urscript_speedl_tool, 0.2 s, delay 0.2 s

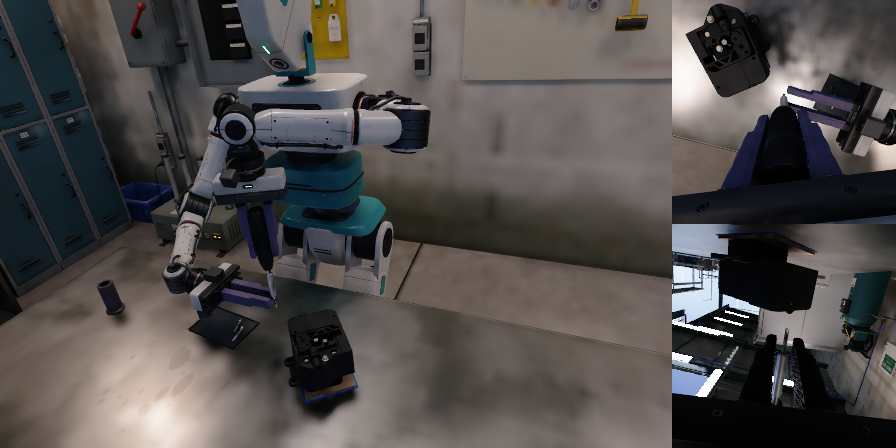R -200 578 732, 92 0 -40, 40 0 92, 19. L -188 450 728, 0 100 0, -100 0 -2, 33. Base. Camera 703, -4 48 87, 100 9 0

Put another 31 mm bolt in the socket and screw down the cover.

speedl(in_tool([-0.007, 0.000, -0.105, -0.30, 0.24, -0.26]), a=5) # right
rq_move(218) # right
speedl(in_tool([0.040, -0.171, -0.029, 0.00, 0.00, 0.00]), a=5) # left
rq_move(254) # left
set_base([0.000, 0.000, 0.00])
